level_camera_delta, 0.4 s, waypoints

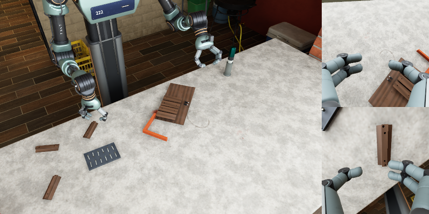R -326 903 826, 0 100 0, -97 0 24, 46, tips 0 -32 130, 12 31 130, -12 31 131. L 238 701 990, 27 71 -65, -93 1 -38, 47, tips 0 33 129, 12 -32 130, -12 -31 131. Base. Camera 964, 0 70 71, 100 0 0

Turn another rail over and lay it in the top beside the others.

R501500501500500500499t500500500i500500500m500501500 L502501501500500500500t500501501i500500501m500500500 B500449500
